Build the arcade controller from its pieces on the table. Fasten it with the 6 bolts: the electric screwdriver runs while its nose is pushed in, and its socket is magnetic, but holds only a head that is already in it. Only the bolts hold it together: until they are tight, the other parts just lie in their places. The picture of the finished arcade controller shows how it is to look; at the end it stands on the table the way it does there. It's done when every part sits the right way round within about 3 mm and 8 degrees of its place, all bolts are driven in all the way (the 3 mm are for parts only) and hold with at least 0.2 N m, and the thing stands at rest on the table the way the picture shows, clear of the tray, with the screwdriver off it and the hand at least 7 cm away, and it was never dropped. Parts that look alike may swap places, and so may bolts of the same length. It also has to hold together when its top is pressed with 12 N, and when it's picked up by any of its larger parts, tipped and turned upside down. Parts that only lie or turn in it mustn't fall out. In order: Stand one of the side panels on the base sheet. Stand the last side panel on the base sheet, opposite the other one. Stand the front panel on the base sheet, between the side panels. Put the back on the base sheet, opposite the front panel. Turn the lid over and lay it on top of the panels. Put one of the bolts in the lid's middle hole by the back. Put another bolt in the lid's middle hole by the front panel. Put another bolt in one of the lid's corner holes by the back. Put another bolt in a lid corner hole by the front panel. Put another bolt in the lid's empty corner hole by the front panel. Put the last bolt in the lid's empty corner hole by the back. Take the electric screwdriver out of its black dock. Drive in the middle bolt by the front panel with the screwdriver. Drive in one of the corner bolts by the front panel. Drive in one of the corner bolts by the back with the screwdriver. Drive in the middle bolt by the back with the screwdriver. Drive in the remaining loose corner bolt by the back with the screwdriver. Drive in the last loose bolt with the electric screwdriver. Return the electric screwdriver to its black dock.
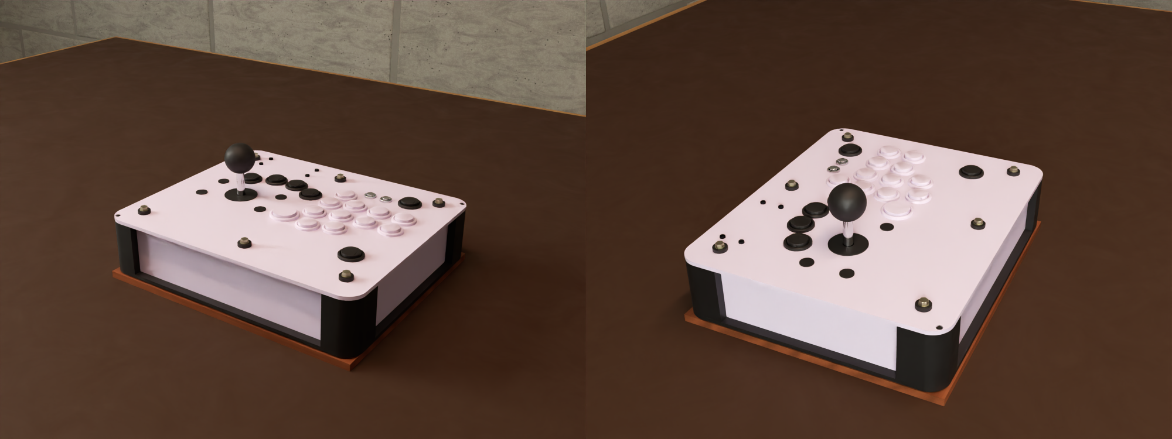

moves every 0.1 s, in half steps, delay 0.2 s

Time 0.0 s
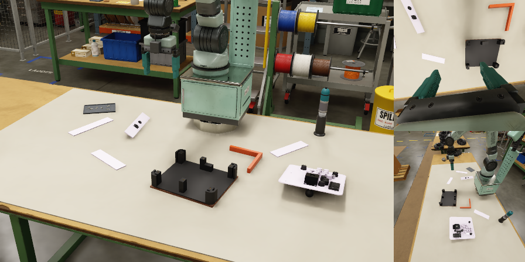C527 R472623594500600500594500466094e504525658

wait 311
R496506500500498500500
R489516501500494500500
R479530502500488500500
R470546502500480500500
R459564503500472500460
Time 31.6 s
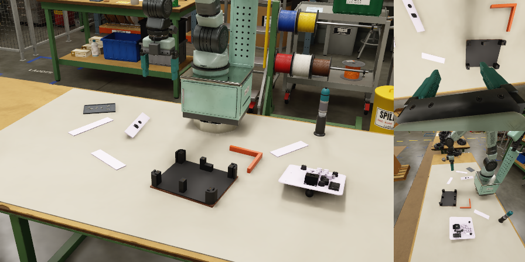C527 R470625594500600500595500469094e503526657

R450576503500468500500
R444580504500466500500
R438582507500462500500
R439582509498462501500
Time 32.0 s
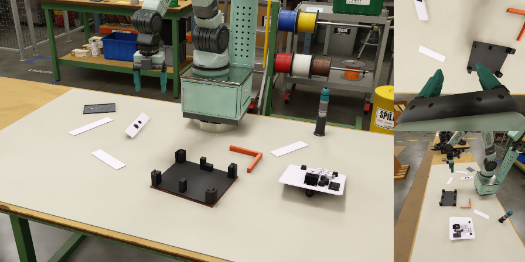C527 R461639595501600500599500489071e496529650

R439586509498464501500
R441584508501464502500
R442586510501464502500
R441586508498464501500
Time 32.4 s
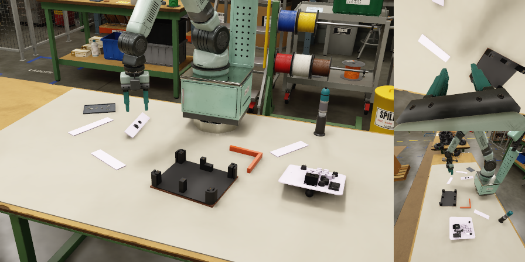C527 R447657596501600500599499517054e483537641

R437586505498464501500
R437588505500464500500
R437586505500464500500
R440584506498464501500
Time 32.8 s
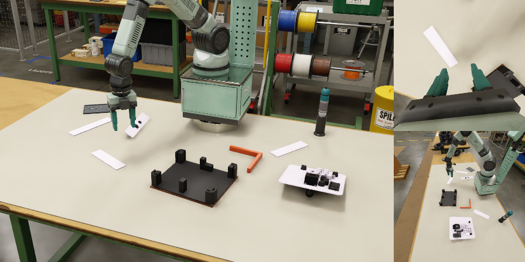C527 R434676598500600500590500543054e467550636

R445586506499466503500
R454582506501472502500
R466570504500480500500
R479556502498486501500
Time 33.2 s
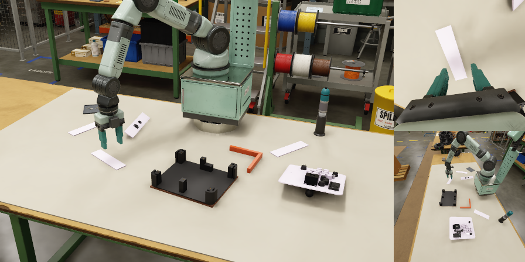C527 R422695599500600500577500564054e453566634

R488540499
R495530498
R497518499500500500500
R500510500
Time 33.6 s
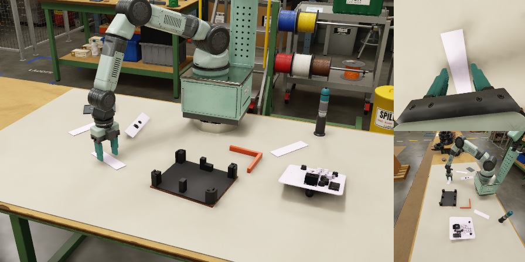C527 R418706600500600500571500571054e446577633

hold
hold
hold
hold
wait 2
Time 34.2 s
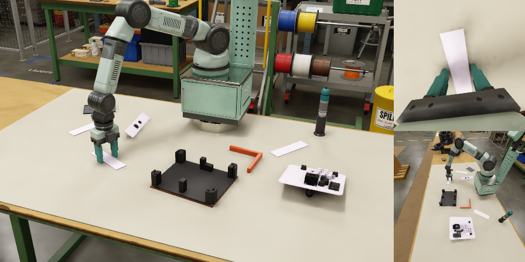C527 R418708599500600500571500571054e445579633

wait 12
R500502500
R500504500
R500504500
hold
R500502500
R500502500500500500460
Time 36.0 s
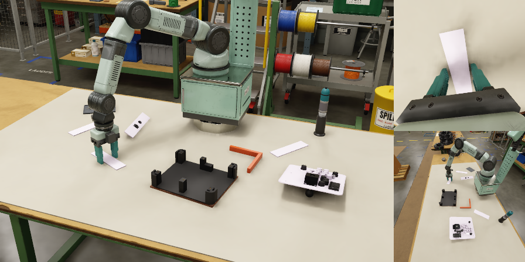C527 R418708599500600500571500571054e445580632

R500500500500500500460
R500500500500500500460
R500502500500500500460
R500502500500500500490
R500502500500500500490
R500498500500500500490
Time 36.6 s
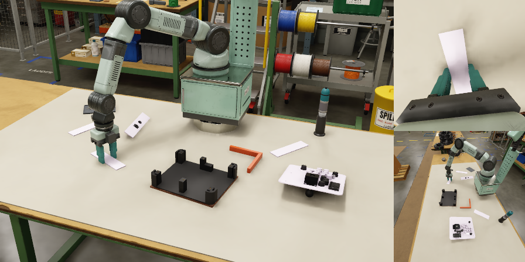C527 R418708599500600500571500571042e445580632

R500490500
R503480496500502500500
R508472494500506500500
R520470490500512500500
R531472486500520500500
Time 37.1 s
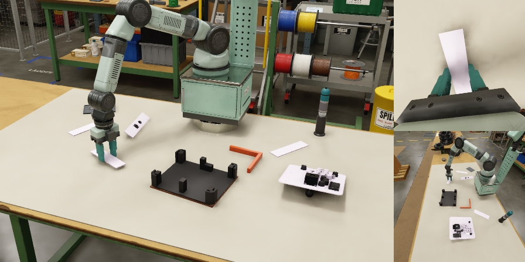C527 R418705599500600500572500570042e446578633

R542476481500528500500
R552482478500532500500
R559486479502534499500
R561486478500536500500
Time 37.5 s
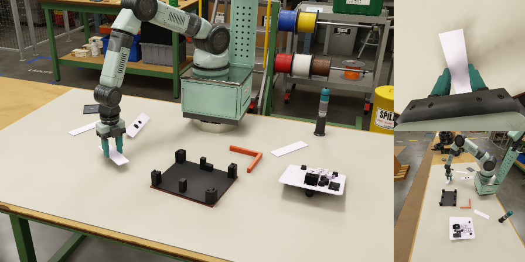C527 R426700596500600499582500557042e452572630

R560486476500536500500
R561488475500536500500
R560488476500536500500
R561486475500536500500
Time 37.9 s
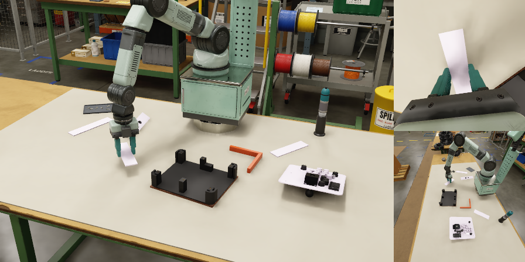C527 R439697591500600500594500533042e461567623

R559486474500536500500
R560486472499538498500
R558486472499536498500
R557486475500536500500
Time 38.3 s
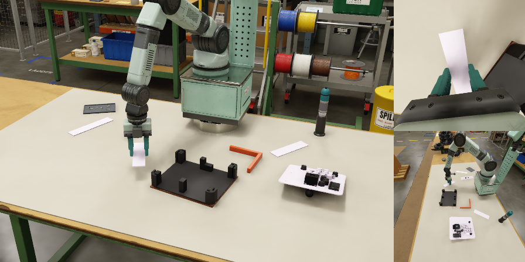C527 R451694585499600500600501506042e472564617

R560488476500536500500
R561490475500536500500
R558492477502536499500
R554494479502532499500
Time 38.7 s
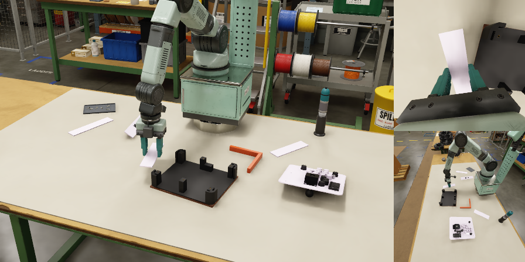C527 R464691580500600499598500479042e484561613

R547500482500528500500
R537508488498522501500
R523516493500514500500
R511518495500506500500
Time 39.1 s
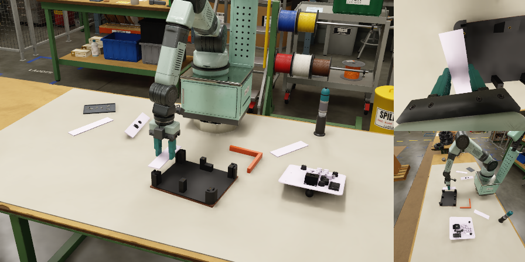C527 R475691575500600500590500457042e495560609

R505516497
R502510499
R500506500
hold
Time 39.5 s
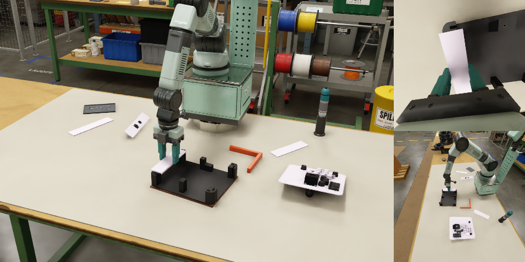C527 R478694575500600500588500453042e497563607

hold
hold
R500500500500502500500
hold
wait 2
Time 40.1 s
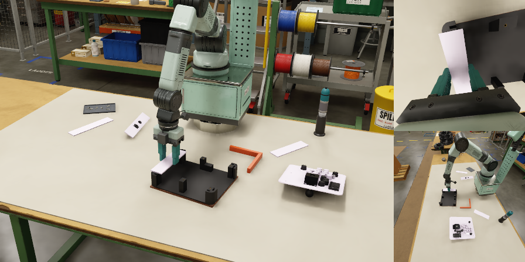C527 R478695575500600500588500452042e497563607

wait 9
R500502500500500500514
R500502500500500500512
hold
hold
hold
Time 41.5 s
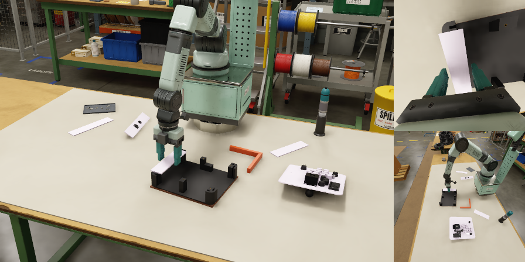C527 R478695575500600500588500452056e497564606

R500498500502500504500
R500498500505500509500
R500500500508500516500
R499502503514500522500
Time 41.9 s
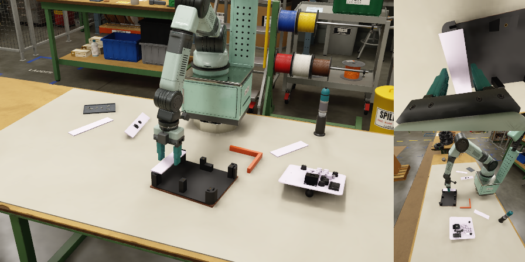C527 R478695575498600501588502452054e498564606

R499500503516500528500
R500500500517500534500
R499498498518498536500
R498496501518500536500
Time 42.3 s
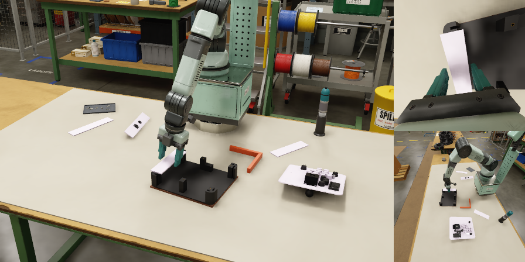C527 R477695575481598511586522453054e514567602

R496496502518500536500
R497498499518500536500e597574495
R497498499518500536500
R499498498518500536500
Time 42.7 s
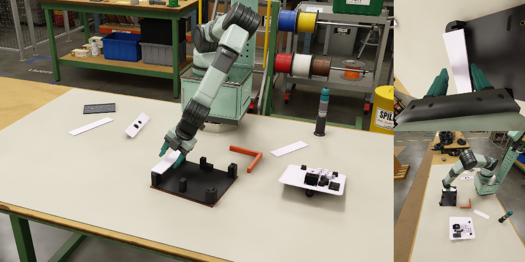C527 R477694575457587523576549459054e537579599

R499500498520500535500
R500500500519500533500
R499500503517500534500
R499498503517500534500
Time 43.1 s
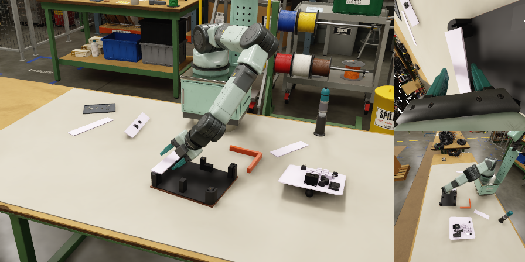C527 R477694575437569535561572467054e553596599

R500500500516500530500
R500500500515498524500
R498500501511500517500
R500502500506500512500
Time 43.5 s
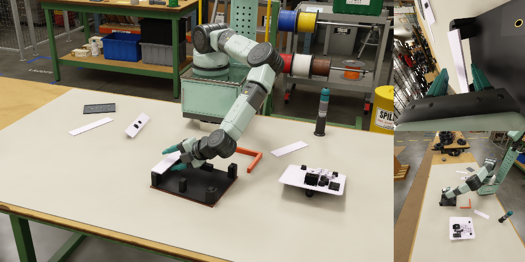C527 R477694575423548542542588477054e559612601

R500502500
hold
R500500500500500500460
R500500500500500500460
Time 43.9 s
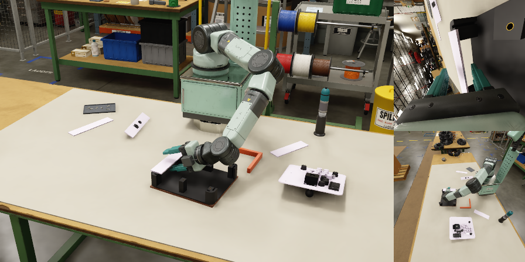C527 R477694575419541543536591481054e560619601

R500500500500500500460
R500500500500500500460
hold
hold
